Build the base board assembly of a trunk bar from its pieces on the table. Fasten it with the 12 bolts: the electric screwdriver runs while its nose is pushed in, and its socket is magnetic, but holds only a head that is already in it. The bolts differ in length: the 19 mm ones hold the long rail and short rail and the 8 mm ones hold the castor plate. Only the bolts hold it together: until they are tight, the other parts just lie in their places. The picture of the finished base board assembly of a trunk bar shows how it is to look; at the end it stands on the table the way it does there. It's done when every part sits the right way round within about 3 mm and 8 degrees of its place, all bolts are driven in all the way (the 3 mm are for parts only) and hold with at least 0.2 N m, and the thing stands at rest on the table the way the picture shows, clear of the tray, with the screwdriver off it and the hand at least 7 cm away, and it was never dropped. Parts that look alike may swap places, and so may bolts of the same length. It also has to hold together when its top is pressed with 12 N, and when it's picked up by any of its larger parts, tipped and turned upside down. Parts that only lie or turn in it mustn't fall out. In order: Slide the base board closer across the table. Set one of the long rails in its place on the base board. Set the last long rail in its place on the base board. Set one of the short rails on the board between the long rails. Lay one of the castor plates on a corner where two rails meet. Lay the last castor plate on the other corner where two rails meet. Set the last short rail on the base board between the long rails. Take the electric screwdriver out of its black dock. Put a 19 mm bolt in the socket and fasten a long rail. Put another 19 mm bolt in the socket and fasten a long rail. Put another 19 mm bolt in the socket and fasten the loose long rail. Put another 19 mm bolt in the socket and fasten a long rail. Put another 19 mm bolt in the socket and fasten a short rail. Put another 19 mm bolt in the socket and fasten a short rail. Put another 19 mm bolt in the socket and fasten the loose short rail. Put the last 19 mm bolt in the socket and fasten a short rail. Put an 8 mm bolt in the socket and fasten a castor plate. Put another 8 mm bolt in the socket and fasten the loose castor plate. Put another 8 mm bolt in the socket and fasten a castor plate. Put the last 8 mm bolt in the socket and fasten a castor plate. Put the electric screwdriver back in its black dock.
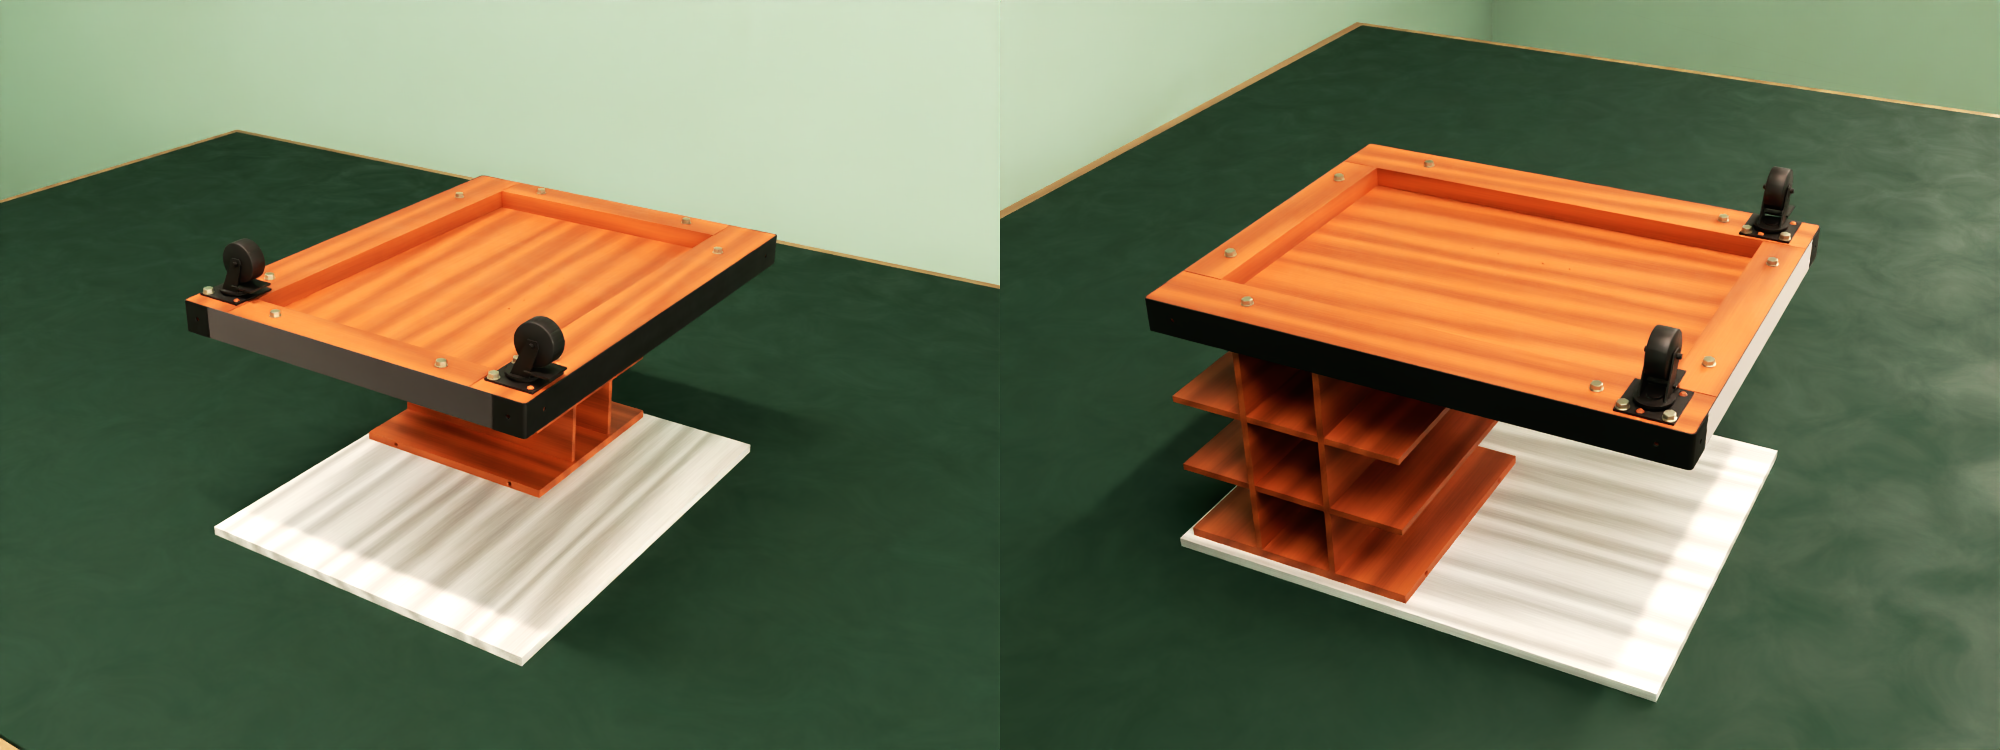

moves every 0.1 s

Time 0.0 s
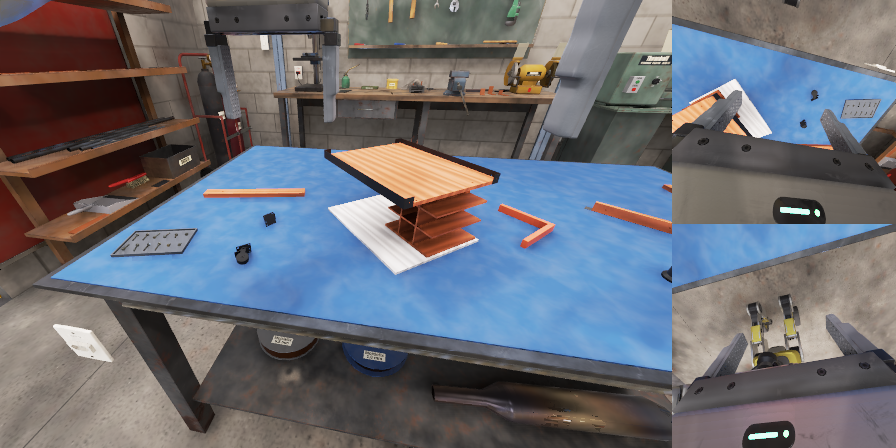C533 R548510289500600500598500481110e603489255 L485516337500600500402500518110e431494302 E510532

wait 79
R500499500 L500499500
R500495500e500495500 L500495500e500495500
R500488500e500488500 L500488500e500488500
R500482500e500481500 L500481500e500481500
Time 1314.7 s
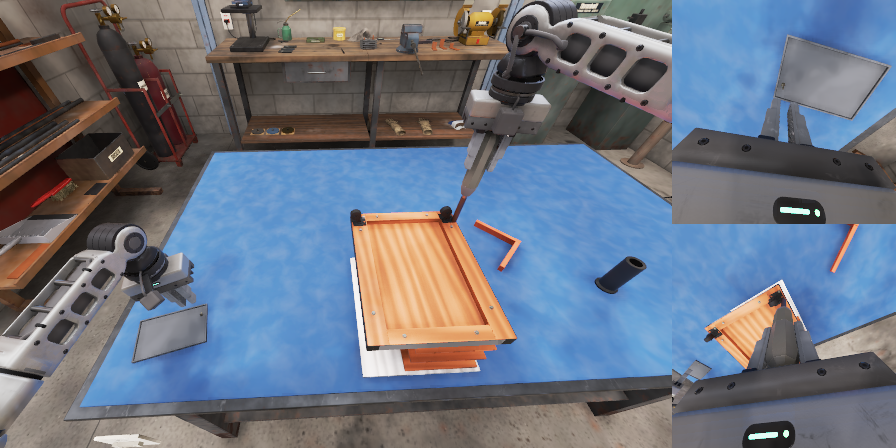C546 R570573362500600501598500478029e598527296 L418639329513599505406514469012e402589255 E500545

hold
hold
hold
hold
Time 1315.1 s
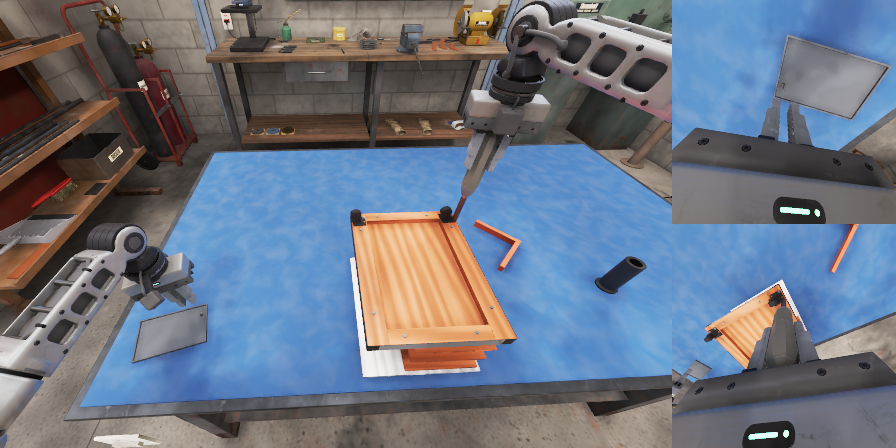C546 R570573362500600501598500478029e598527296 L418639329513599505406514469012e402589255 E500545

hold
hold
hold
hold
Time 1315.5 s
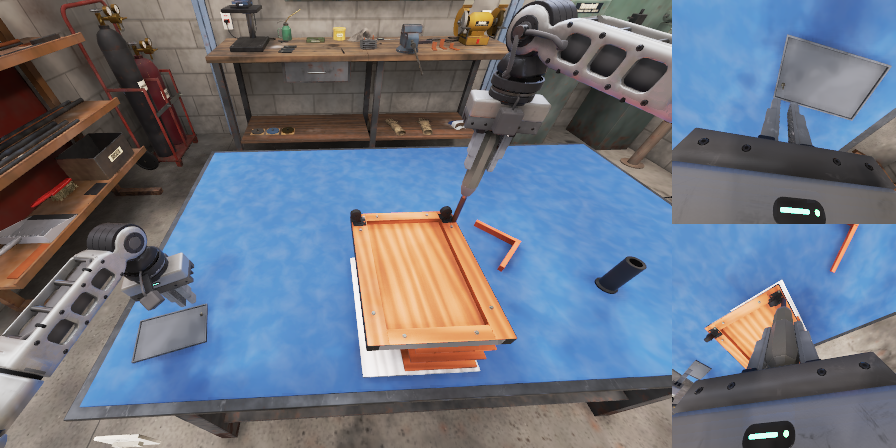C546 R570573362500600501598500478029e598527296 L418639329513599505406514469012e402589255 E500545

hold
hold
hold
hold
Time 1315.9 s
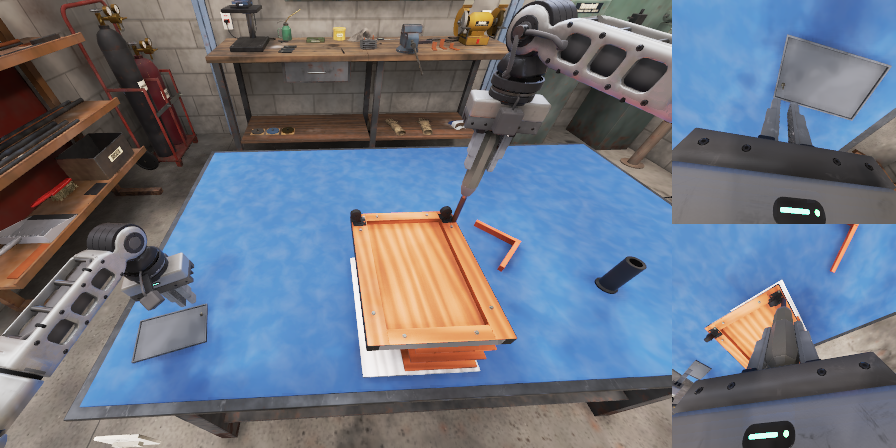C546 R570573362500600501598500478029e598527296 L418639329513599505406514469012e402589255 E500545

hold
hold
hold
hold
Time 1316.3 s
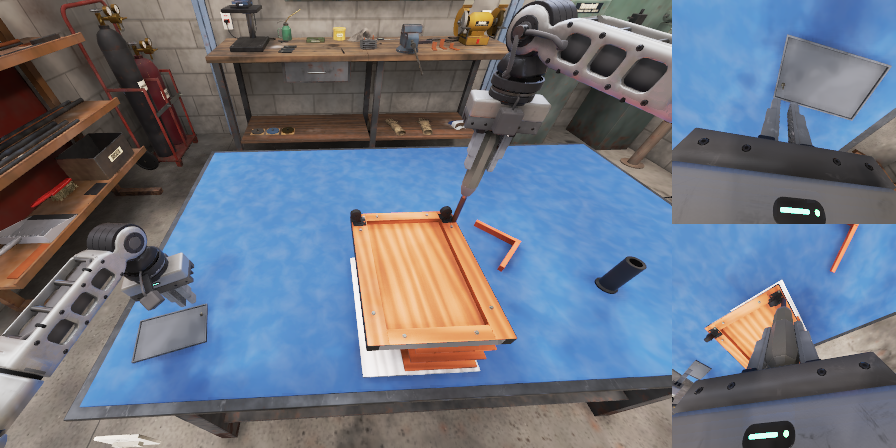C546 R570573362500600501598500478029e598527296 L418639329513599505406514469012e402589255 E500545

hold
hold
hold
hold
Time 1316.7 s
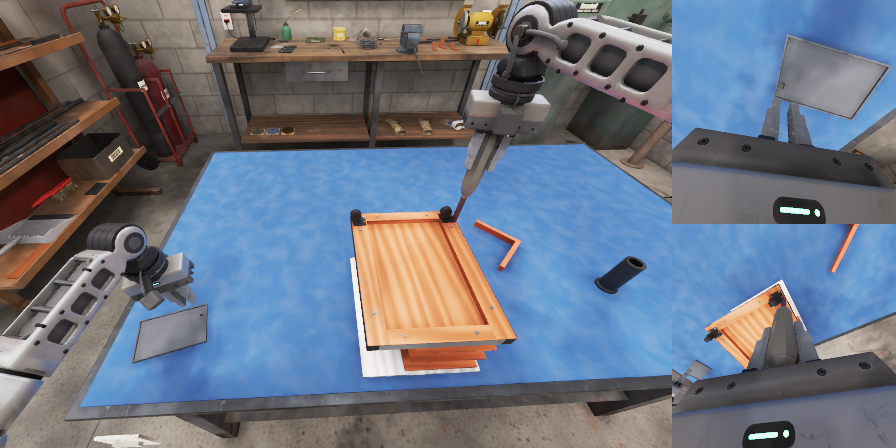C546 R570573362500600501598500478029e598527296 L418639329513599505406514469012e402589255 E500545

hold
L502505500499497502500
L504511500497493505500
L506516500496491507500
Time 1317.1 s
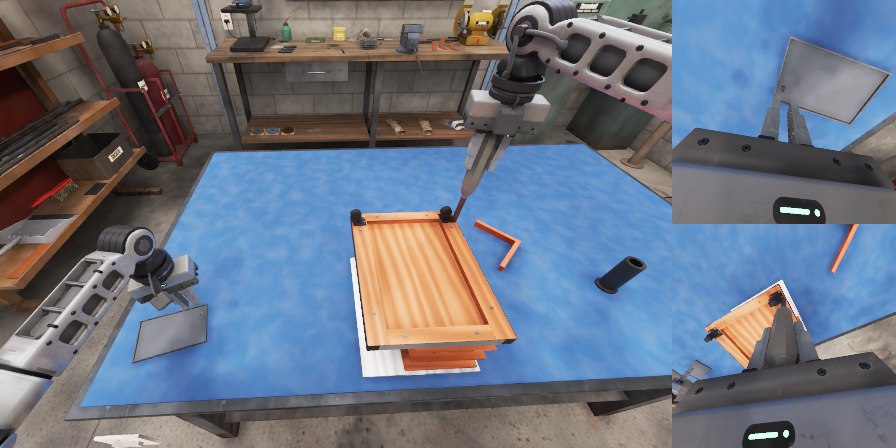C546 R570573362500600501598500478029e598527296 L419641328510599504407511464012e403590255 E500545

L506519500496490509500
L505518499497492507500
L504513500499496504500
L502509500
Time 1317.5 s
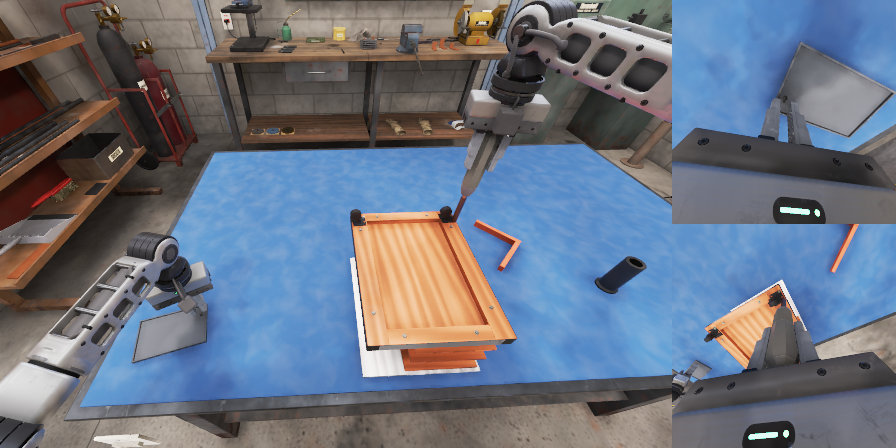C546 R570573362500600501598500478029e598527296 L421648328500600500411500454012e408592257 E500545

L500508501
L499506501
hold
hold
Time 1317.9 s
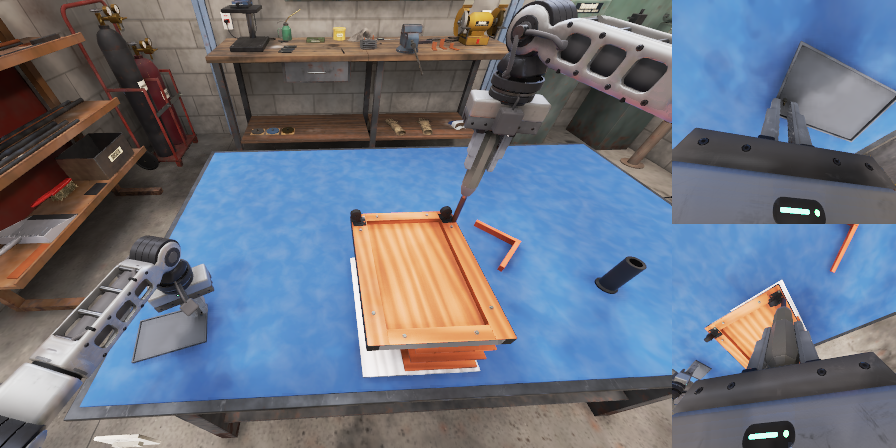C546 R570573362500600501598500478029e598527296 L420650328500600501411500454012e408592257 E500545

L500500500499499500496
hold
L500501501500500500497
L501501501
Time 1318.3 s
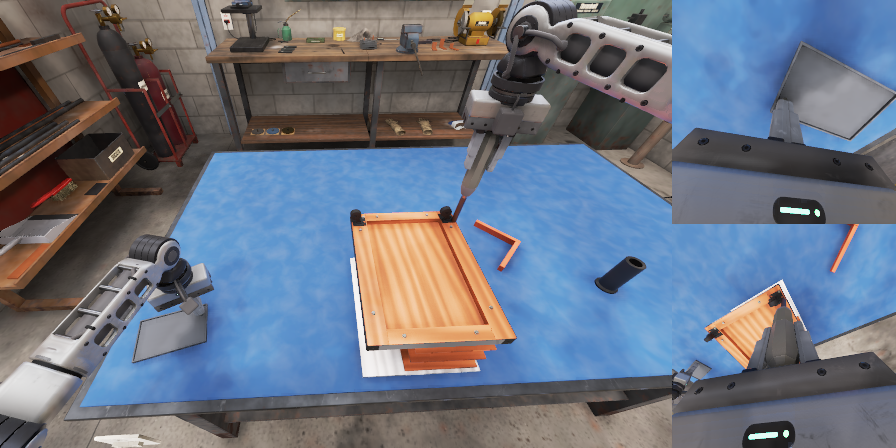C546 R570573362500600501598501478029e598527296 L420650328500600500411500454000e408592257 E500545

L500503500500500500507
L499503499
R501508501 L500500501
hold
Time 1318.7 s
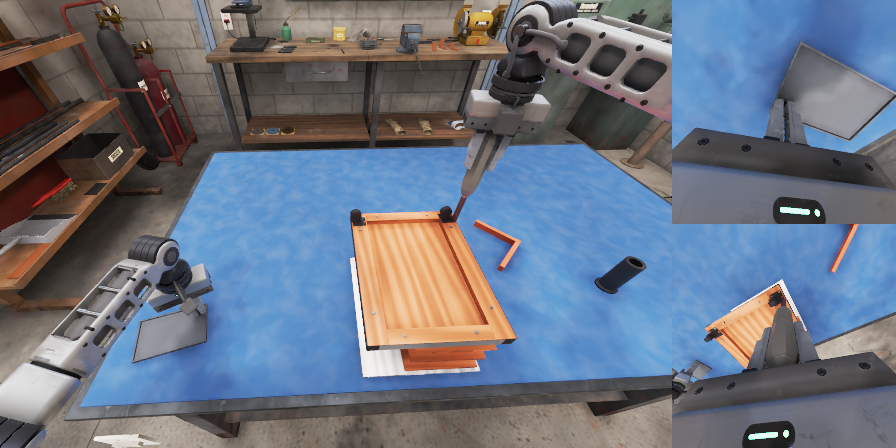C546 R570573362500600500598500478029e598527296 L420650328500600500412500453004e408592257 E500545

hold
hold
hold
R500506500
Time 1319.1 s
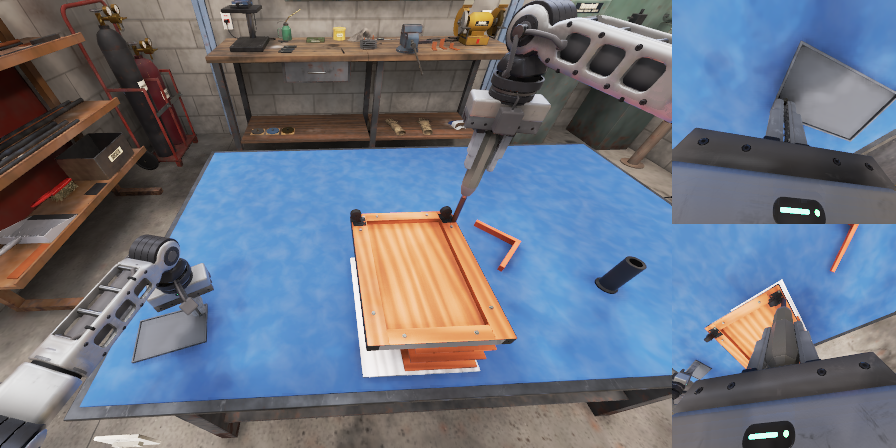C546 R570573362500600500598500478029e597527296 L420650328500600500412500453004e408592257 E500545

hold
R501508500
L500500501500500500508
hold
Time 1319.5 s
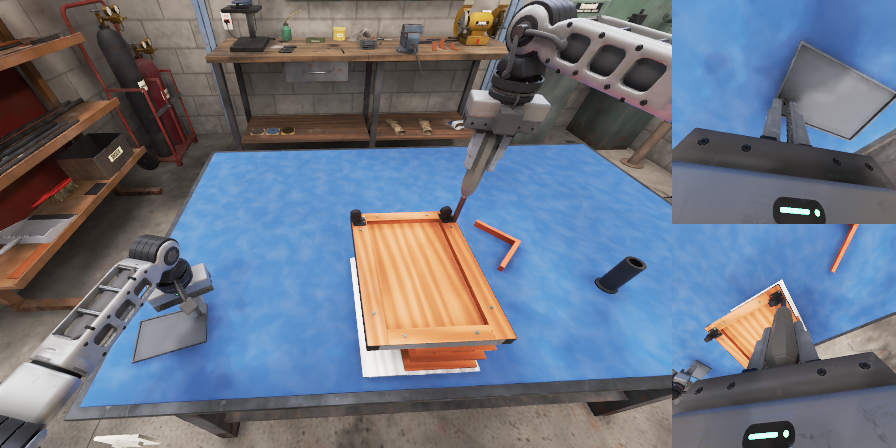C546 R570573362500600500598500478029e598527296 L420650328500600500412500453009e408592257 E500545

hold
R501509500
hold
hold
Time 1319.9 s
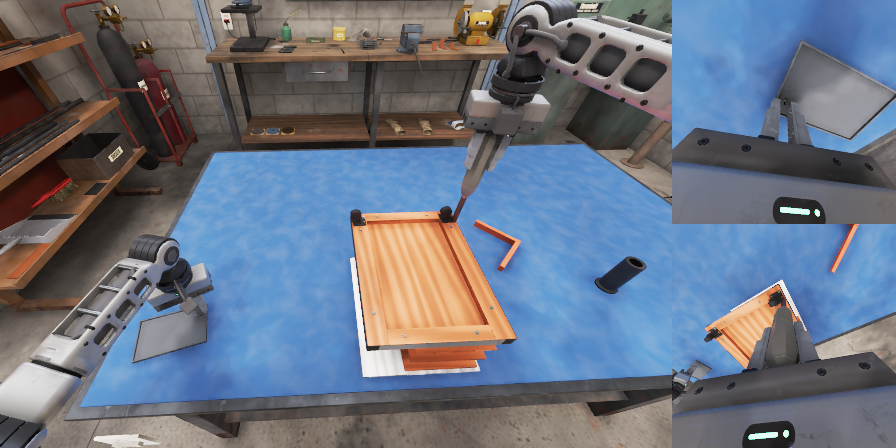C546 R570573362500600501598500478029e598527296 L420650328500600500412500453012e408592257 E500545

hold
hold
hold
hold
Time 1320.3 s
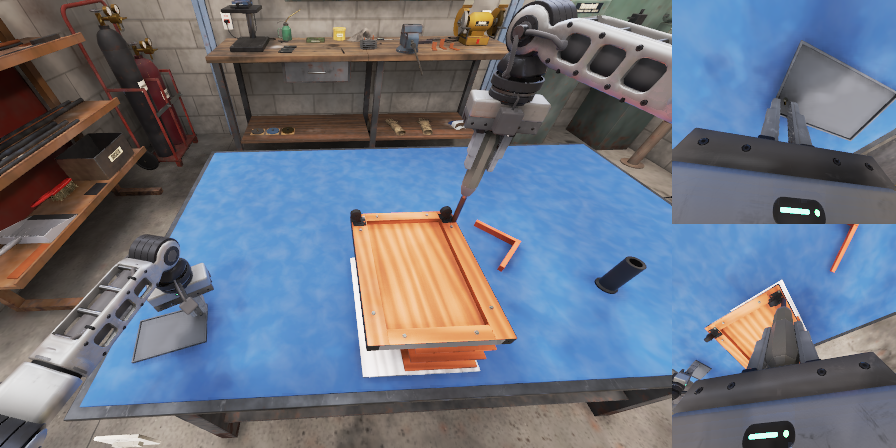C546 R570573362500600500598500478029e598527296 L420650328500600500412500453012e408592257 E500545

hold
hold
hold
hold
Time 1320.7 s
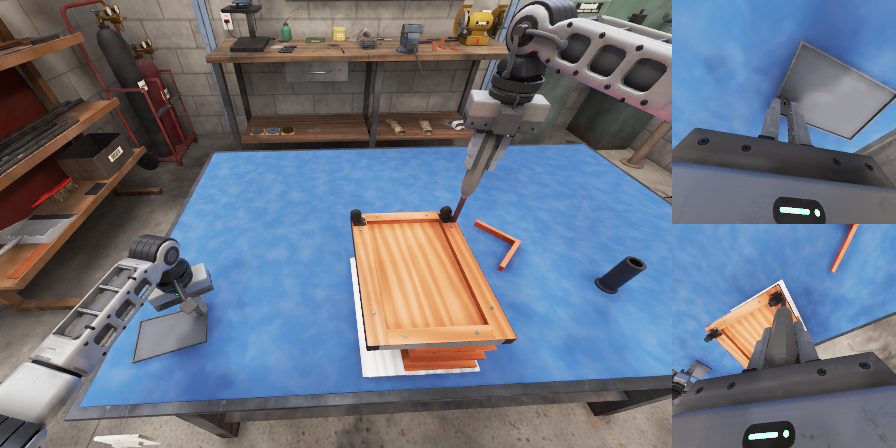C546 R570573362500600500598500478029e598527296 L420650328500600500412500453012e408592257 E500545

hold
L500499500
L499492499
L497486498
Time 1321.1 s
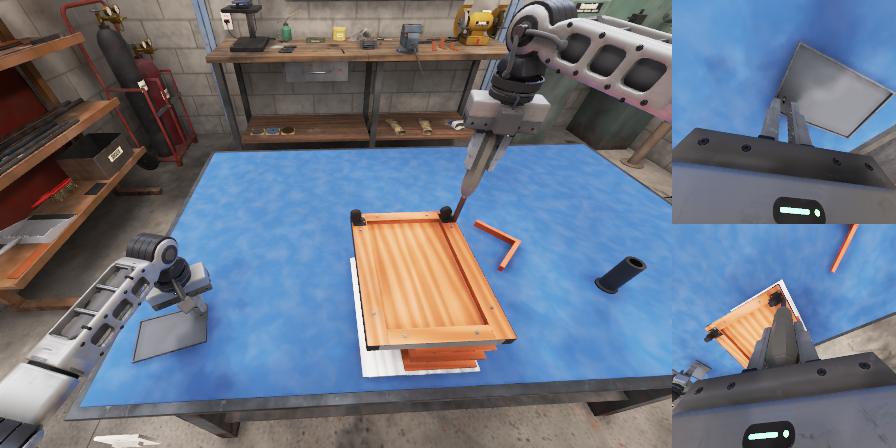C546 R570573362500600500598500478029e598527296 L420647328500600501412500453012e408592257 E500545

L495482498
L495481498
L497484500
L498489501500501500500
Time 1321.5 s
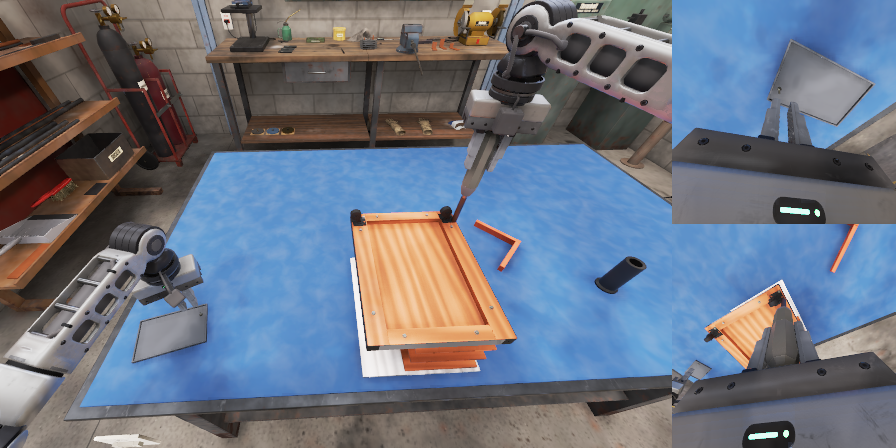C546 R570573362500600501598500478029e598527296 L418640327500600501411500454012e405590256 E500545

L499495501
hold
hold
hold
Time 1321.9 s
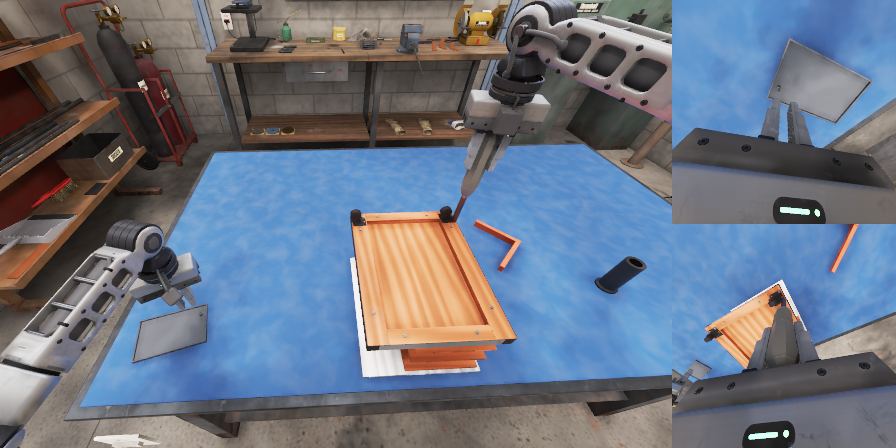C546 R570573362500600500598500478029e598527296 L418639327500600501411500454012e404590256 E500545

hold
hold
hold
hold
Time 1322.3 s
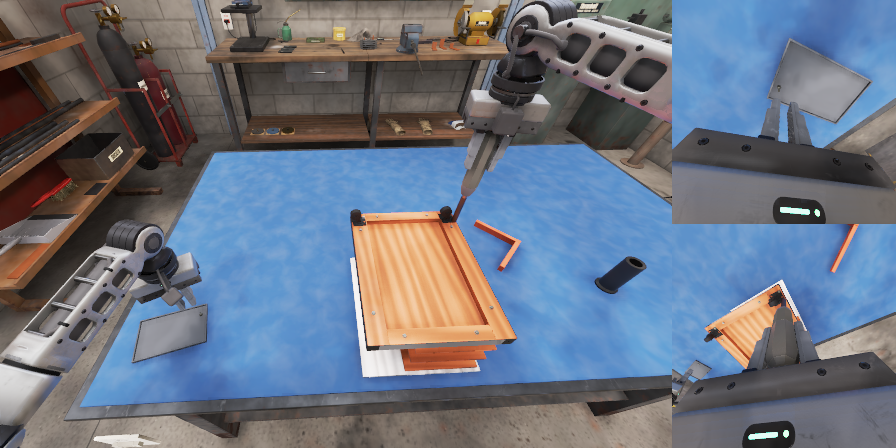C546 R570573362500600500598500478029e598527296 L418639327500600501411500454012e404590256 E500545

hold
hold
hold
hold
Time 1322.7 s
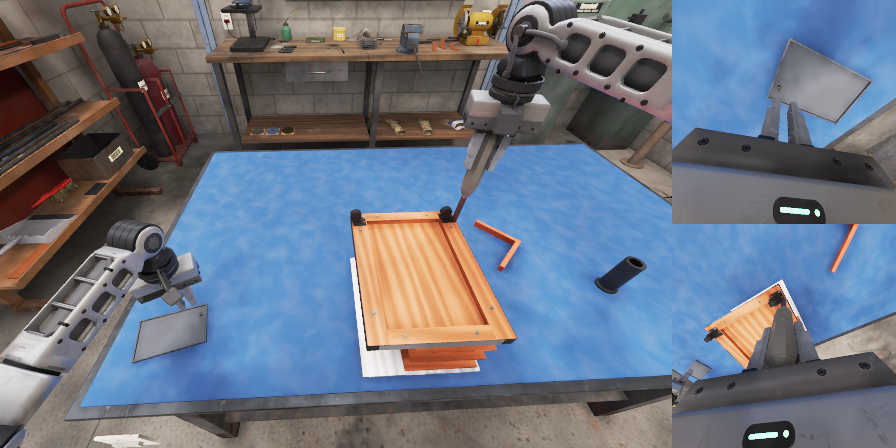C546 R570573362500600500598500478029e598527296 L418639327500600501411500454012e404590256 E500545

hold
hold
hold
hold
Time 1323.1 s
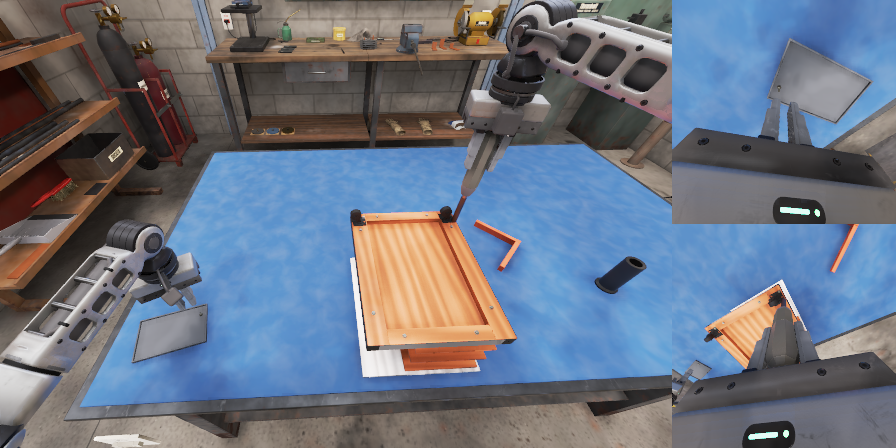C546 R570573362500600500598500478029e598527296 L418639327500600501411500454012e404590256 E500545

hold
hold
hold
hold
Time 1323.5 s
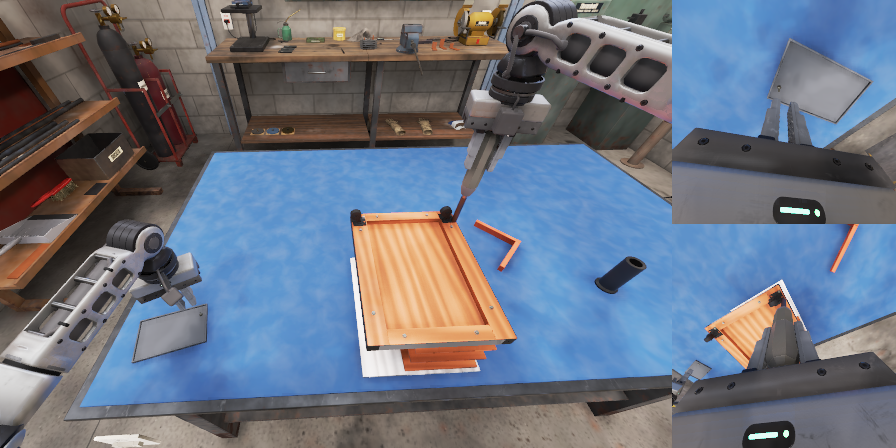C546 R570573362500600500598500478029e598527296 L418639327500600501411500454012e404590256 E500545

hold
hold
hold
hold
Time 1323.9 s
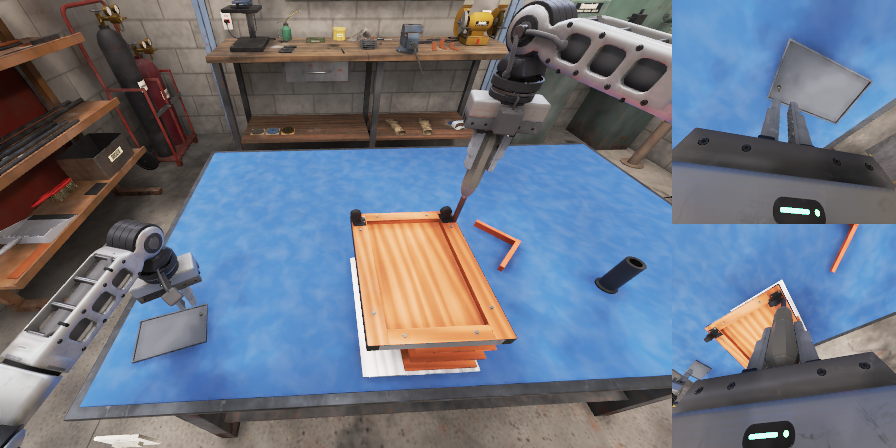C546 R570573362500600500598500478029e598527296 L418639327500600501411500454012e404590256 E500545

hold
hold
hold
hold
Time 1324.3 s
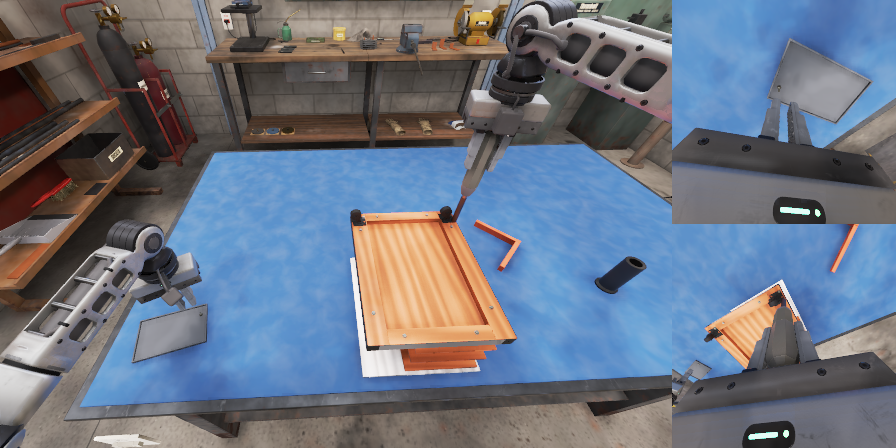C546 R570573362500600500598500478029e598527296 L418639327500600501411500454012e404590256 E500545

hold
hold
hold
hold
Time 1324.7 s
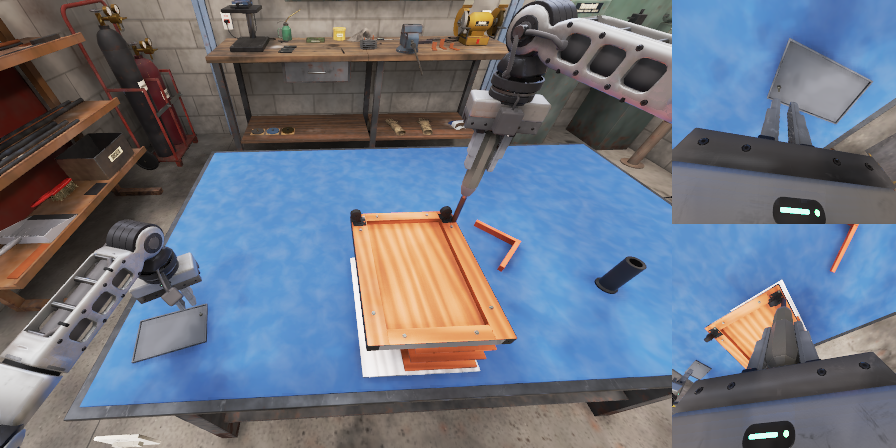C546 R570573362500600500598500478029e598527296 L418639327500600501411500454012e404590256 E500545

hold
hold
hold
hold
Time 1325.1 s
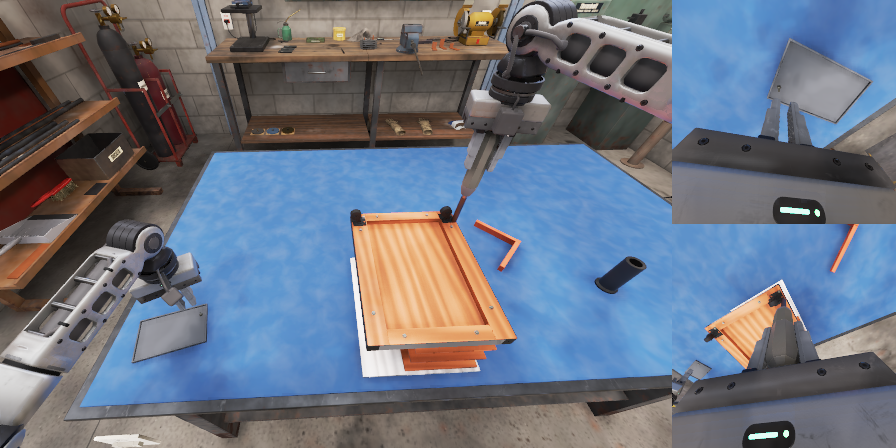C546 R570573362500600500598500478029e598527296 L418639327500600501411500454012e404590256 E500545

hold
hold
hold
hold
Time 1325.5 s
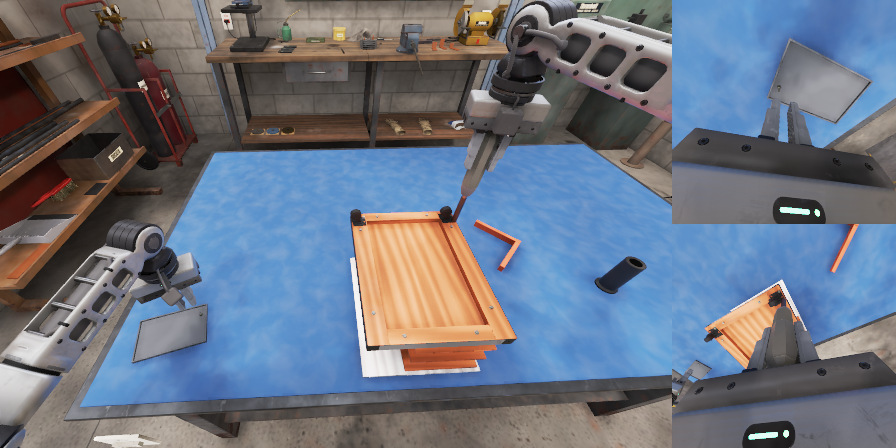C546 R570573362500600500598500478029e598527296 L418639327500600501411500454012e404590256 E500545

hold
hold
hold
hold
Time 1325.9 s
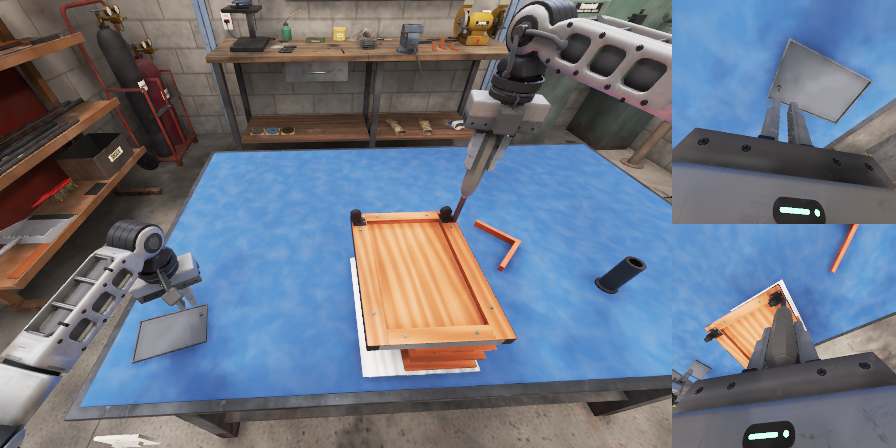C546 R570573362500600500598500478029e598527296 L418639327500600501411500454012e404590256 E500545

hold
hold
hold
hold
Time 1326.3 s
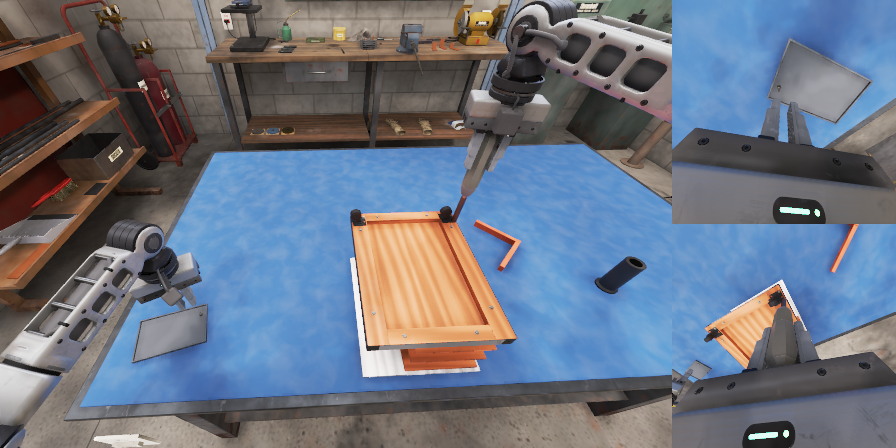C546 R570573362500600500598500478029e598527296 L418639327500600501411500454012e404590256 E500545

hold
hold
hold
hold
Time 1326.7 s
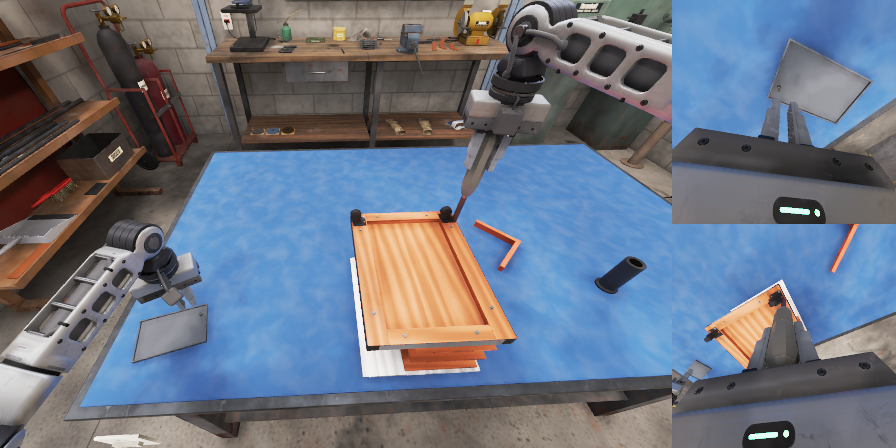C546 R570573362500600500598500478029e598527296 L418639327500600501411500454012e404590256 E500545

hold
hold
hold
hold
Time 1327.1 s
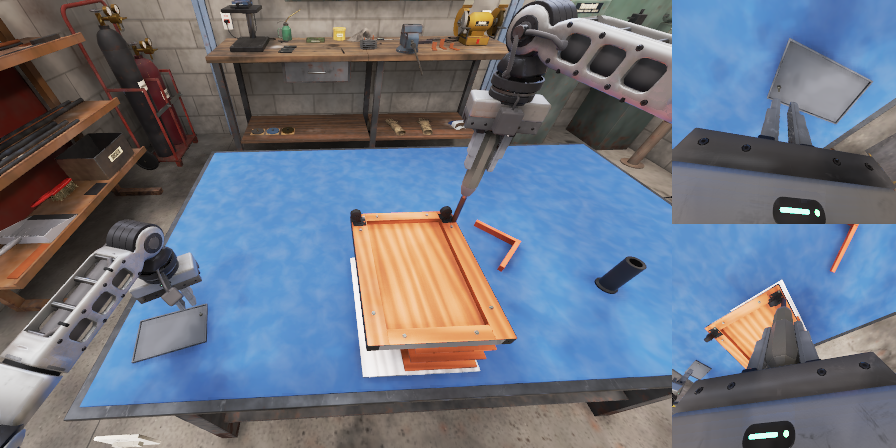C546 R570573362500600500598500478029e598527296 L418639327500600501411500454012e404590256 E500545

hold
hold
hold
L500501501
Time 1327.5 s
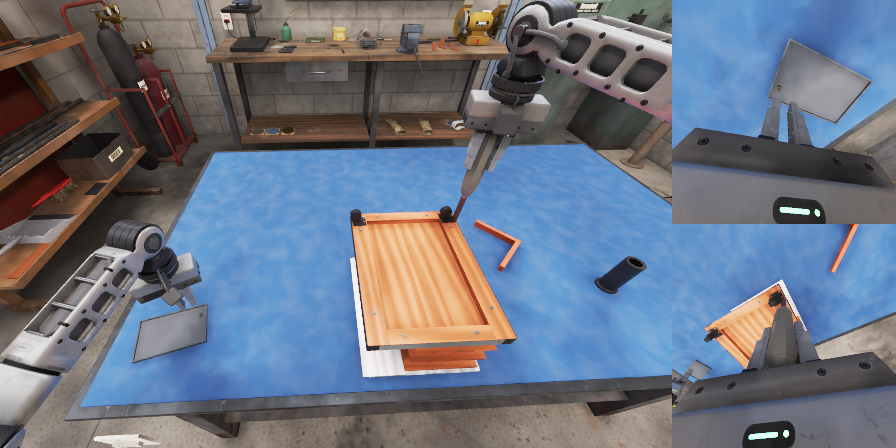C546 R570573362500600500598500478029e598527296 L418639327500600501411500454012e404590256 E500545

L501507503501501497500
L502514505503501494500
L503517505503501493500
L504517505503502493500
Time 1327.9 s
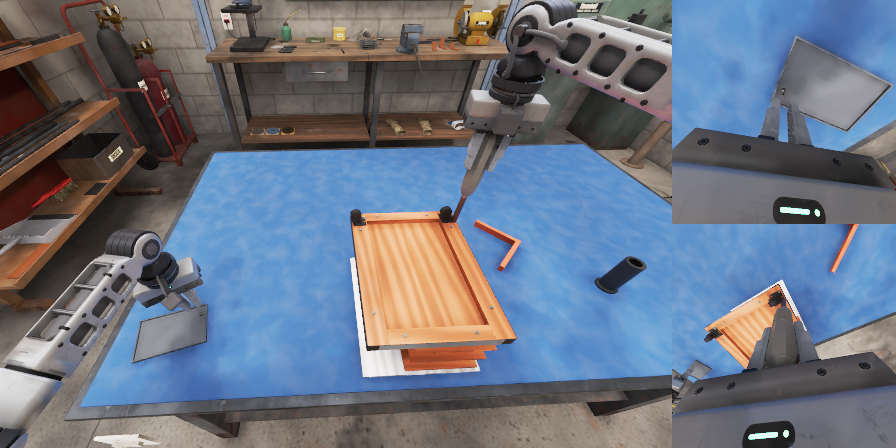C546 R570573362500600500598500478029e598527296 L419644329507600504411508456012e405591255 E500545

L503514504503502495500
L502511502
L502508502500500499500
L501508501
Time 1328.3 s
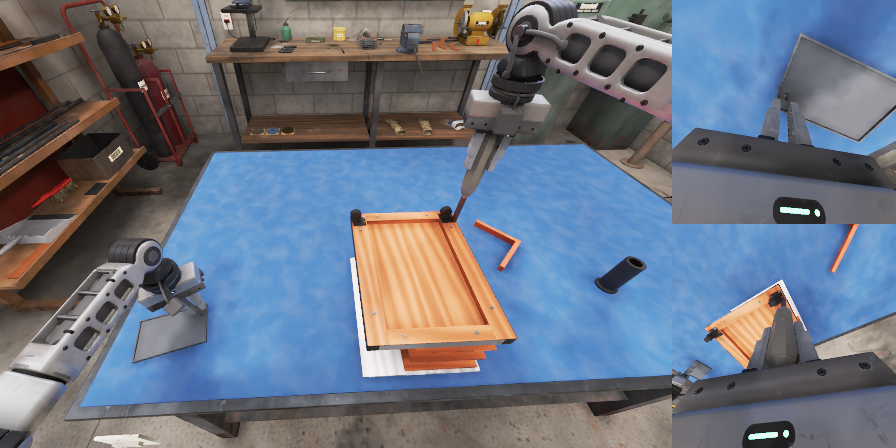C546 R570573362500600501598500478029e598527296 L420649330512599506411514457012e406592255 E500545

L501506501500500500500
L501504500
hold
L500501501
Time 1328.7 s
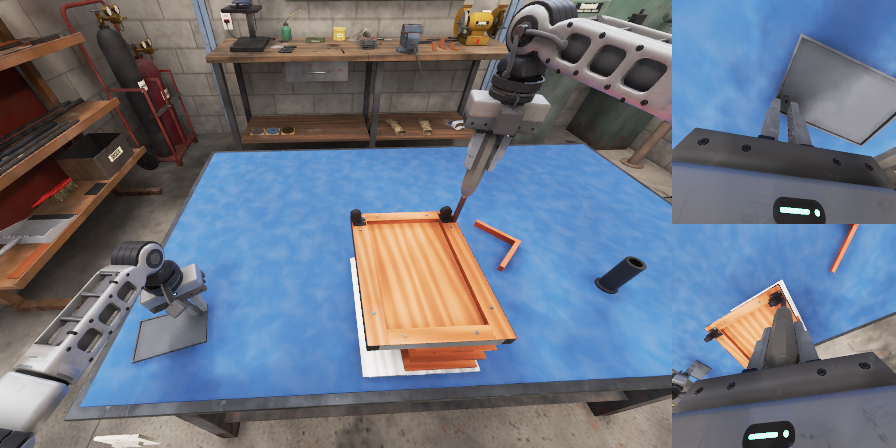C546 R570573362500600501598500478029e598527296 L420651329512599506411514457012e407592255 E500545

hold
hold
hold
hold
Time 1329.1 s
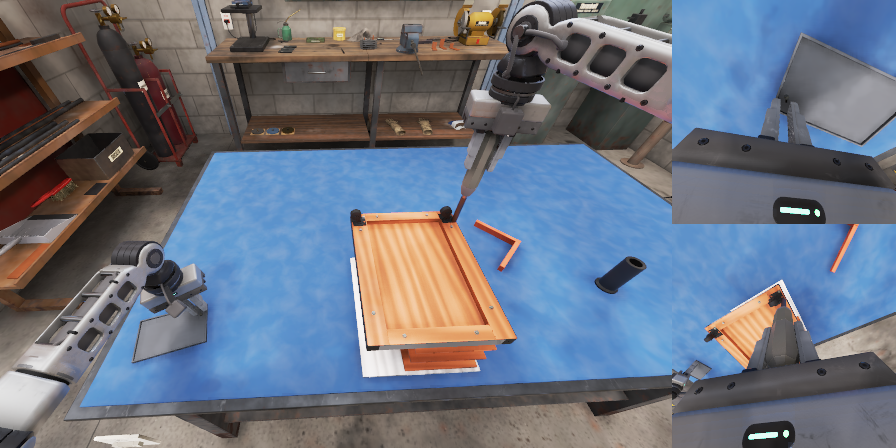C546 R570573362500600501598500478029e598527296 L420651330512599506411514457012e407592255 E500545

hold
hold
hold
hold
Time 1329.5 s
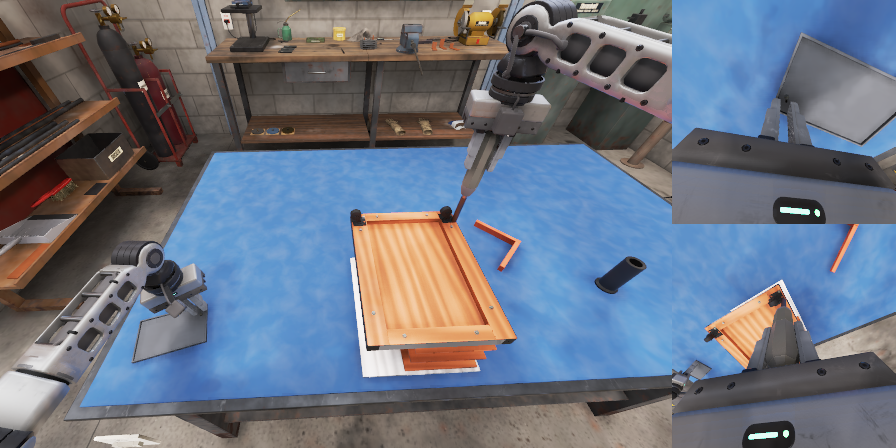C546 R570573362500600500598500478029e598527296 L420651330512599506411514457012e407592255 E500545

hold
hold
hold
hold
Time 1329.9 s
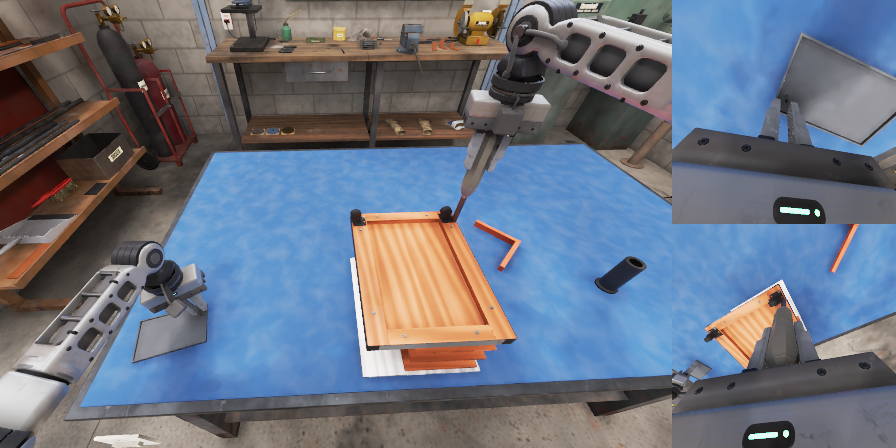C546 R570573362500600500598500478029e598527296 L420651330512599506411514457012e407592255 E500545

hold
hold
L500500500500500500496
hold
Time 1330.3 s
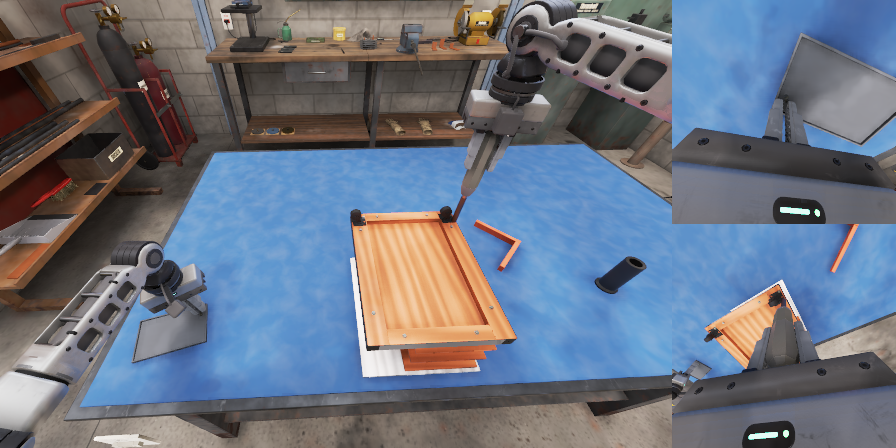C546 R570573362500600500598500478029e598527296 L420650329512599506411514457006e407592255 E500545

hold
L501501501
hold
L500501499
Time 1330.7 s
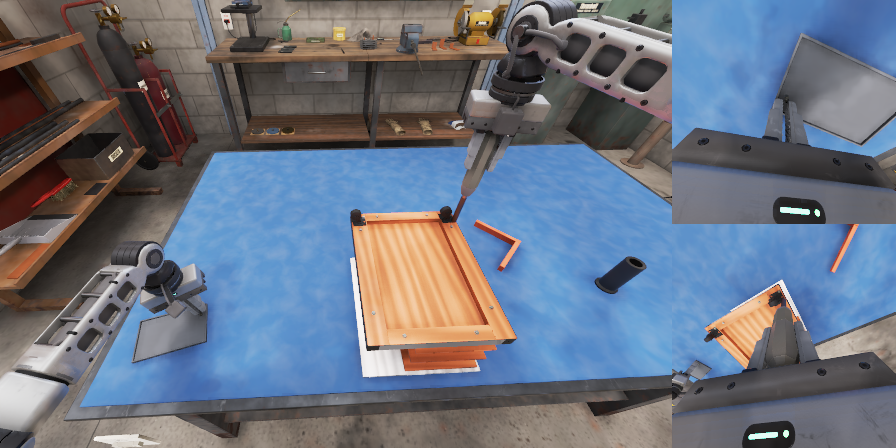C546 R570573362500600501598500478029e598527296 L420651330512599506411514457006e407592255 E500545

L499500498
hold
L501501500499500502500
L501502500496500508500
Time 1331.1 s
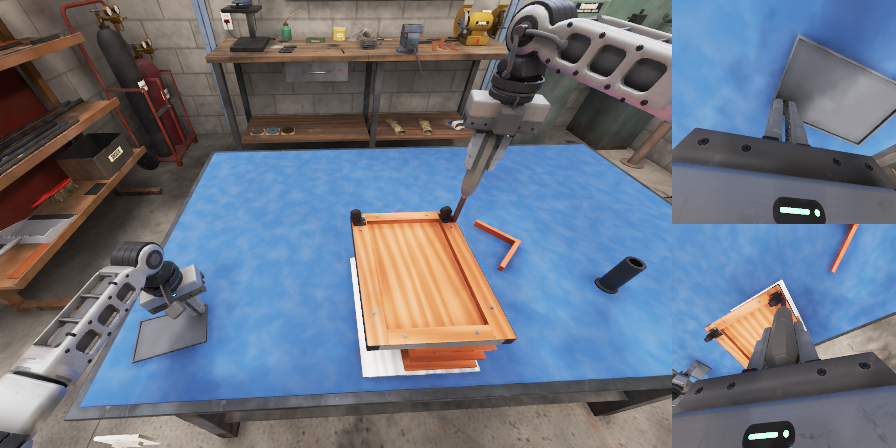C546 R570573362500600501598500478029e598527296 L419651329510599505410511457006e407592254 E500545

L502503500494500512500
L501503501496500509500
L501505501498500503500
hold
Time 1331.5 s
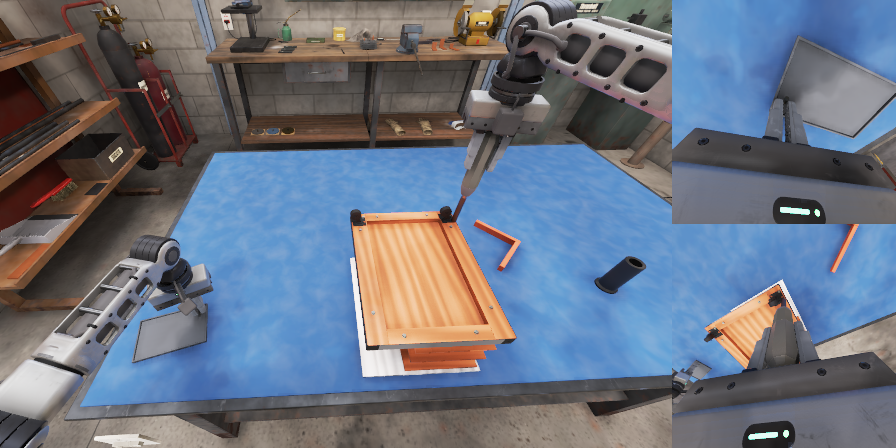C545 R570573362500600501598501478029e598527296 L419651329500600500410500457006e408592258 E500545

R500510501
hold
hold
hold
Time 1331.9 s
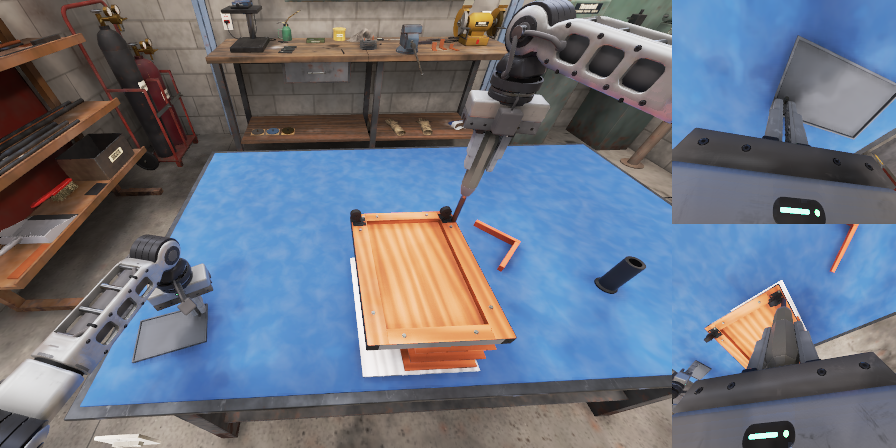C545 R570573362500600501598500478029e597527296 L419651329500600500410500457006e408592258 E500545

hold
hold
hold
hold
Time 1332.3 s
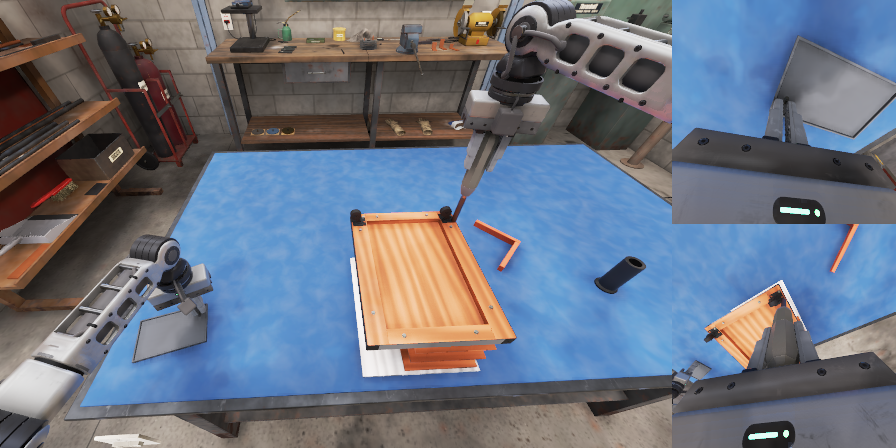C545 R570573362500600501598500478029e597527296 L419651329500600500410500457006e408592258 E500545

hold
L501506501
L501507502
hold
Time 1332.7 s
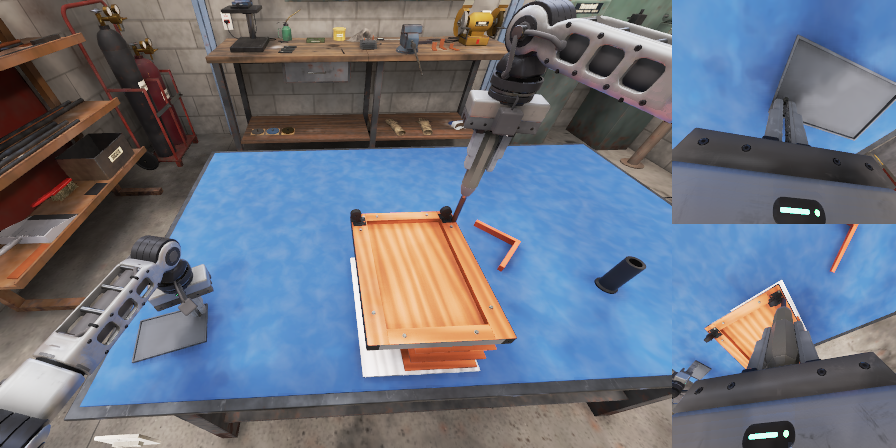C545 R570573362500600501598500478029e597527296 L419651329500600500410500457006e409592258 E500545

hold
L501504502500500500497
hold
L501504501
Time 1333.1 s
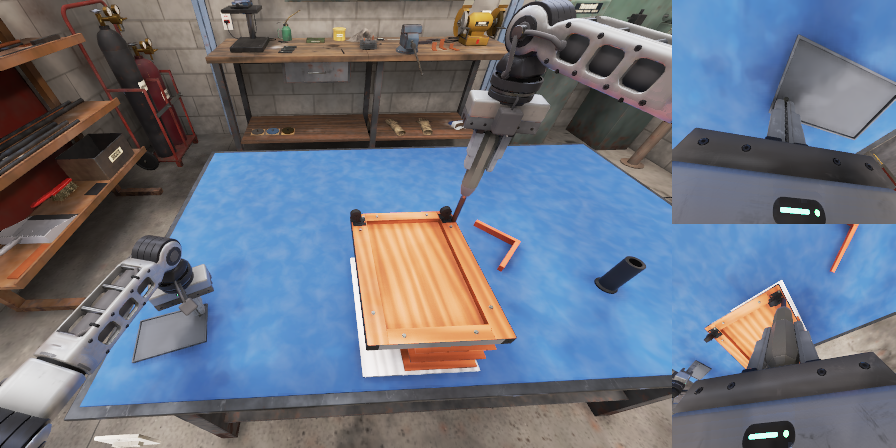C545 R570573362500600501598500478029e597527296 L419652329499600500410499457002e409592259 E500545

hold
hold
hold
hold
